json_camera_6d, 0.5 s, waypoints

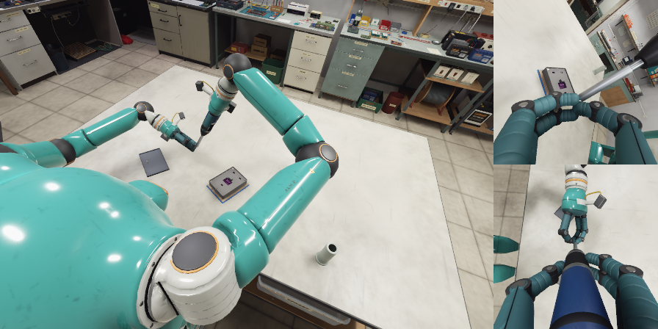R -128 -135 735, -44 44 78, 31 -74 59, 27, tips 0 -23 145, 12 21 146, -12 21 146. L -195 -60 851, 80 59 13, 13 5 -99, 0, tips 0 5 128, 12 -4 130, -12 -3 130. Base. Camera 1530, 8 -66 -74
{"right": {"position": [-0.128, -0.135, 0.735], "rotation": [-0.839, -0.510, -0.191, 0.314, -0.740, 0.595], "gripper": 0.027, "thumb": [0.000, -0.023, 0.145], "index": [0.012, 0.021, 0.146], "middle": [-0.012, 0.021, 0.146]}, "left": {"position": [-0.195, -0.060, 0.851], "rotation": [0.588, -0.808, 0.038, 0.130, 0.048, -0.990], "gripper": 0.000, "thumb": [0.000, 0.005, 0.128], "index": [0.012, -0.004, 0.130], "middle": [-0.012, -0.003, 0.130]}, "base": [0.000, 0.000, 0.000]}

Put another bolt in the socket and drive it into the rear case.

{"right": {"position": [-0.127, -0.135, 0.734], "rotation": [-0.881, -0.112, -0.459, -0.112, -0.895, 0.432], "gripper": 0.012, "thumb": [0.000, 0.008, 0.130], "index": [0.012, -0.002, 0.136], "middle": [-0.012, -0.004, 0.135]}, "left": {"position": [-0.195, -0.061, 0.851], "rotation": [0.588, -0.808, 0.038, 0.130, 0.048, -0.990], "gripper": 0.000, "thumb": [0.000, 0.001, 0.126], "index": [0.012, -0.001, 0.129], "middle": [-0.012, -0.001, 0.129]}, "base": [0.000, 0.000, 0.000]}
